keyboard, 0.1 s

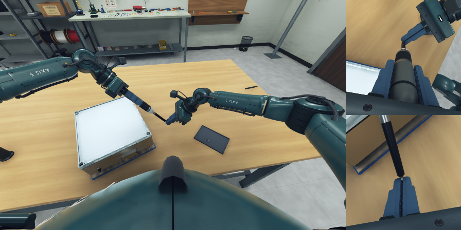R -20 467 379, -65 76 -1, -1 0 100, 2. L -141 337 380, 63 77 -1, 49 -42 -76, 29. Base. Head 0 48. Camera 532, 0 74 67, 100 0 0

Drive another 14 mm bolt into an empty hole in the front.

R> x2 L> f1 x14
